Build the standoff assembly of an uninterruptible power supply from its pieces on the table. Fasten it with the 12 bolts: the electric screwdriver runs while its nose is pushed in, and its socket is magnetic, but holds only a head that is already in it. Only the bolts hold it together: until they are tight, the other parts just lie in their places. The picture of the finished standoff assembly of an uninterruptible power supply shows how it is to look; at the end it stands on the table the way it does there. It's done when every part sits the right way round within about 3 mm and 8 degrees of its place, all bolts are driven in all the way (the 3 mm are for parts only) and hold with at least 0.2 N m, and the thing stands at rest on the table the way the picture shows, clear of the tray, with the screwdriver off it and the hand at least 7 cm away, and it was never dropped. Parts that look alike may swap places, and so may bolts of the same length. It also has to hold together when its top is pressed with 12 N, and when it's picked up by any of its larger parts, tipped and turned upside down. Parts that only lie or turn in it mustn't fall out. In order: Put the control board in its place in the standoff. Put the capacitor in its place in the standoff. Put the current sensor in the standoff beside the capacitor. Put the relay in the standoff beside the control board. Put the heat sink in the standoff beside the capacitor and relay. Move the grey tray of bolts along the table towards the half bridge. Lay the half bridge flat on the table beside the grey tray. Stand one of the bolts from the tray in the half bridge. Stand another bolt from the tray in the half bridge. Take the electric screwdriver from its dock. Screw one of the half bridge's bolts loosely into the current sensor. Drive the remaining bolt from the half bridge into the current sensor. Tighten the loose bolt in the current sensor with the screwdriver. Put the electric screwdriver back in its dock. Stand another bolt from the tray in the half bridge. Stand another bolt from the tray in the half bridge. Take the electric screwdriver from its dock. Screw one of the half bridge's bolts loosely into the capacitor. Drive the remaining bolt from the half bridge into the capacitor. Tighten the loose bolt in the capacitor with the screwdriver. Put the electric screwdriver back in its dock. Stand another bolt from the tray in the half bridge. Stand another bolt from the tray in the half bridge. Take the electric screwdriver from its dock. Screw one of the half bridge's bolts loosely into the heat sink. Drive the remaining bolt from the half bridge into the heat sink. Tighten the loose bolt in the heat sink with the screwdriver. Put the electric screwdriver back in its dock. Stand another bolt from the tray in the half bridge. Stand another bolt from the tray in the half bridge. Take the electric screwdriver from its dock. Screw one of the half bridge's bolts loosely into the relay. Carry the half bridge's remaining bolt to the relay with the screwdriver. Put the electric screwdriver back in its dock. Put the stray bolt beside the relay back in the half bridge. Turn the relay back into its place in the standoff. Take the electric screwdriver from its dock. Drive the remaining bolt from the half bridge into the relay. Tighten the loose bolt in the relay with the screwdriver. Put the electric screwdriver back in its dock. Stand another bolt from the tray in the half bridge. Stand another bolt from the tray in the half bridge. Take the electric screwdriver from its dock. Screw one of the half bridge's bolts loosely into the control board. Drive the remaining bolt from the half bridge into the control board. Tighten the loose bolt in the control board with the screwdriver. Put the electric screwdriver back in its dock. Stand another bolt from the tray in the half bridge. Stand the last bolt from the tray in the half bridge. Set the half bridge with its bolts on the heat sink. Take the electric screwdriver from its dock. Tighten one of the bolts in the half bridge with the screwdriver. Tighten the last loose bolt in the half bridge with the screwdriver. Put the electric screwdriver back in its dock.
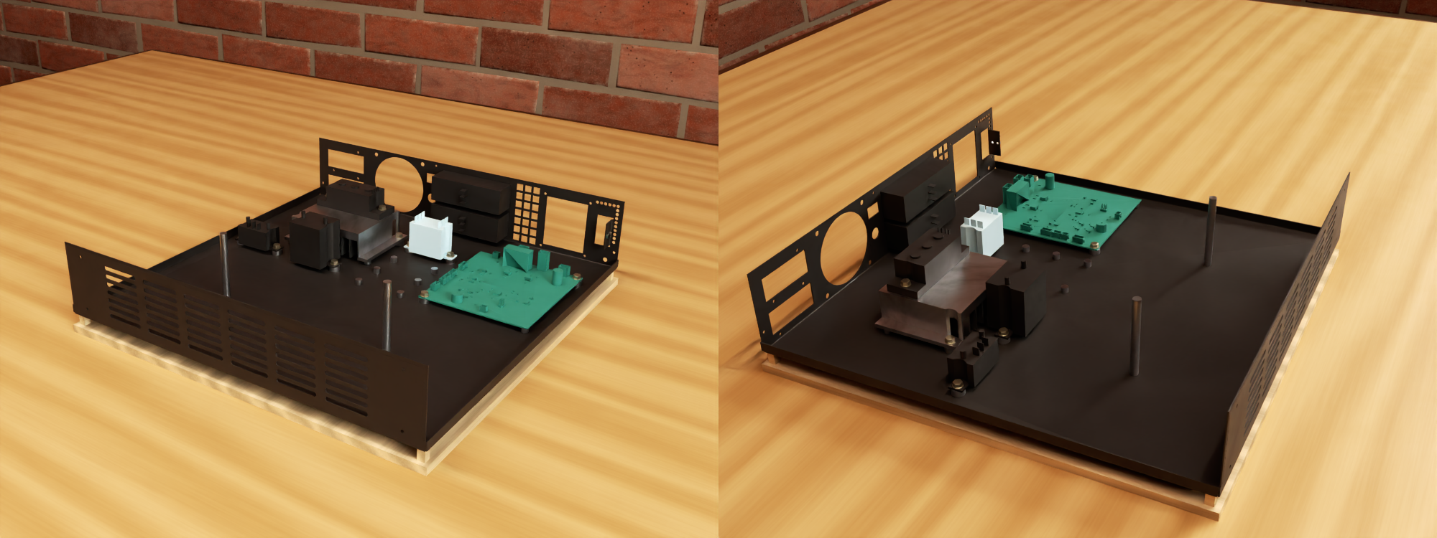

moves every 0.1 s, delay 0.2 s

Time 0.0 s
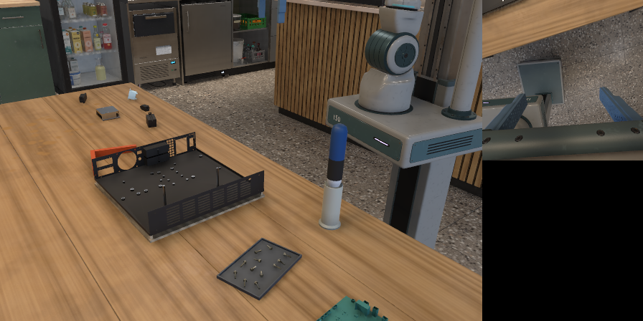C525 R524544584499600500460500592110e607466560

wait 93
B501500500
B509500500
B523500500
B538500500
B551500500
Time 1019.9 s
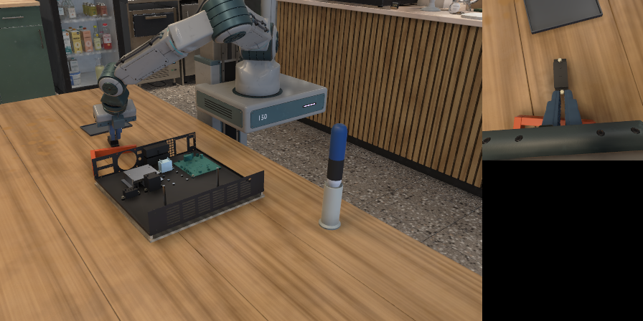C525 R407627555479588543589499545006e493533508

hold
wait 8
R500504501501500499500
R499508501501499498500
R498509501501499498500
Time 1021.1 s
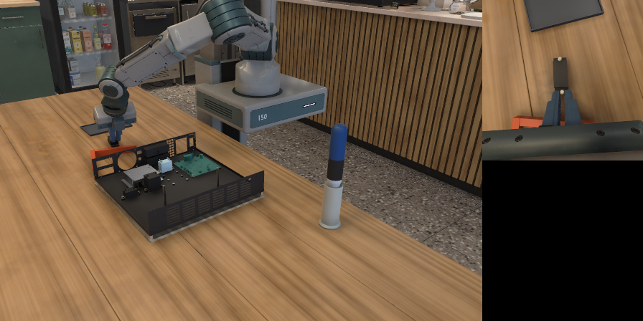C525 R407628555479588543589499546006e493534508

R499507501
R500505501500500499500
R500503500
hold
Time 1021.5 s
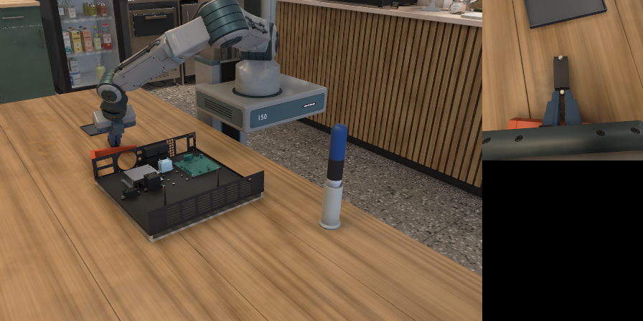C525 R407631555481588544588496546006e491536508

R500502500
hold
hold
hold
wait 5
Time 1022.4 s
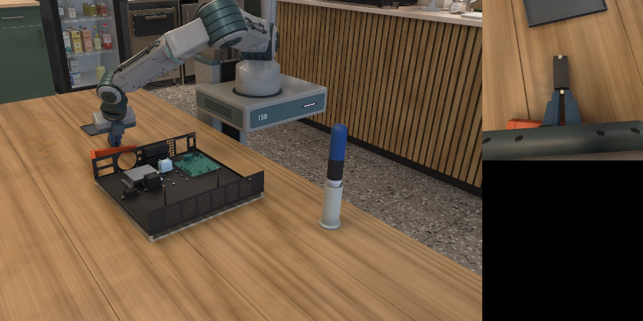C525 R407631555481588544588495546006e491536508

R500501500
R500500500
R500498500
hold
R500498501
hold
R499501501
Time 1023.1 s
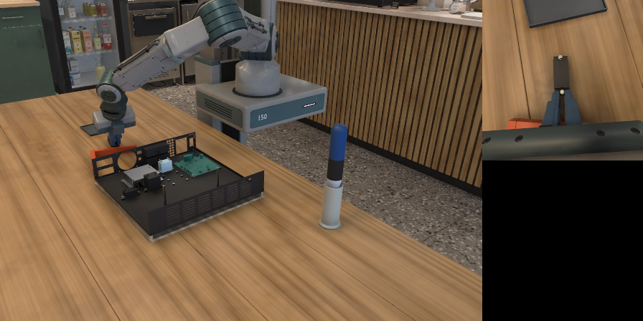C525 R407631555481588544588495546006e491536508

R499502500
R500503500
hold
R500502500
hold
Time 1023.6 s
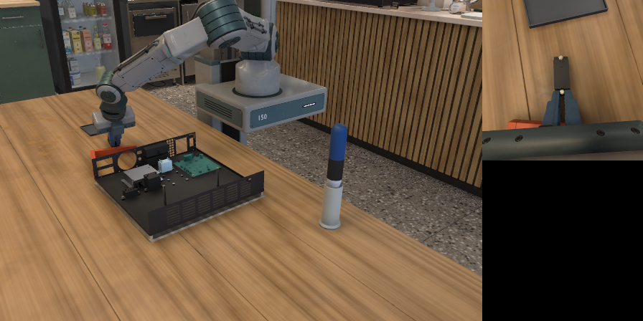C525 R407631555481588544588495546006e490536508

hold
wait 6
R500501500
R500502500
R500503500
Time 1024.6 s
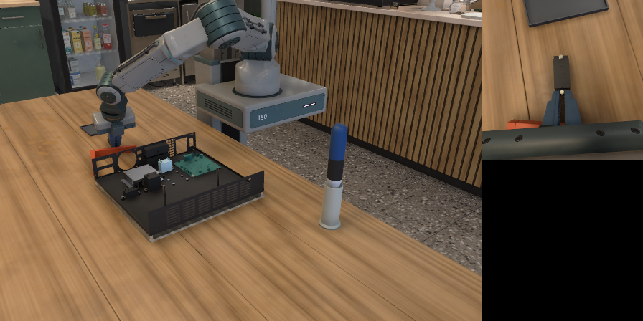C525 R407632555481588544588495546006e490536508

hold
hold
hold
hold
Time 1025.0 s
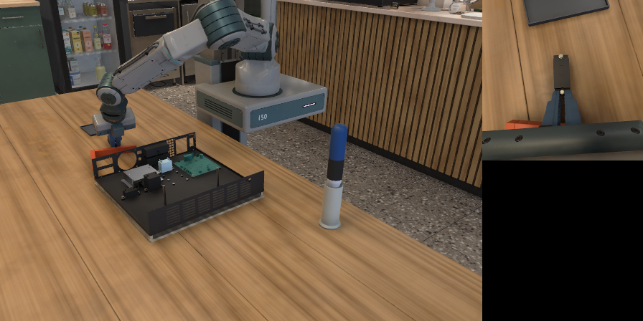C525 R407633555481588544588495546006e490537508

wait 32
R500501500500500500514
R500501500500500500506
hold
hold
R500499500
R501494499
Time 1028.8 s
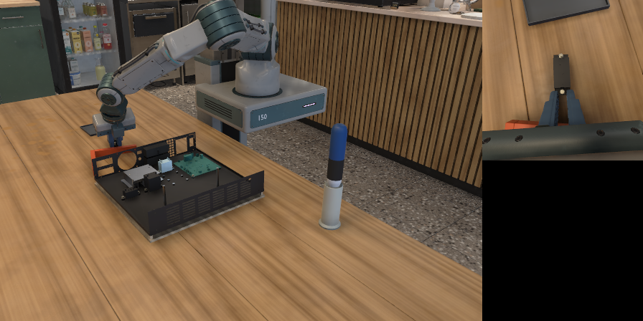C525 R407633555481588544588495546012e490537508

R502487497500499500500
R502477496499495500505
R501469497498489499506e511469508
R500462498496480497500
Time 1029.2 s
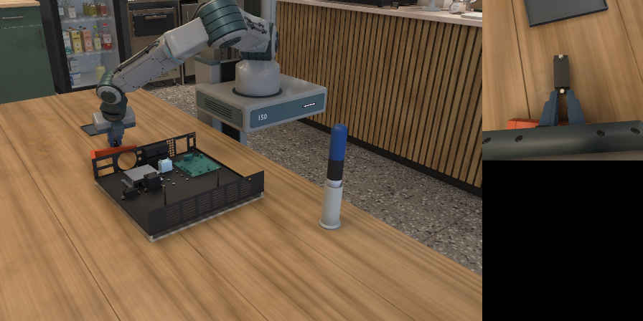C525 R407631555481588544588496547012e491536508

R499459498495473496503
R498458499494470495500
R498460500495469494503
R497466501496469494500
